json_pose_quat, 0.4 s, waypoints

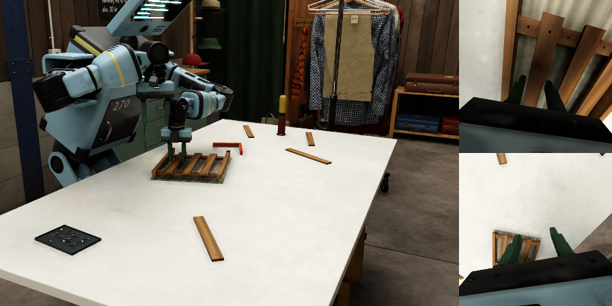R 436 -292 1018, -1 0 -100, -71 -70 0, 57. L 341 -17 801, 0 1 -100, 95 32 1, 39. Base. Camera 1223 -1441 1328, -40 87 -29, 91 42 2
{"right": {"position": [0.436, -0.292, 1.018], "rotation": [0.001, 0.923, -0.385, -0.003], "gripper": 0.057}, "left": {"position": [0.341, -0.017, 0.801], "rotation": [0.000, -0.582, -0.813, -0.004], "gripper": 0.039}, "base": [0.000, 0.000, 0.000]}

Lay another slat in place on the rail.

{"right": {"position": [0.436, -0.292, 1.019]}, "left": {"position": [0.341, -0.017, 0.805], "rotation": [0.001, -0.582, -0.813, -0.004], "gripper": 0.044}}
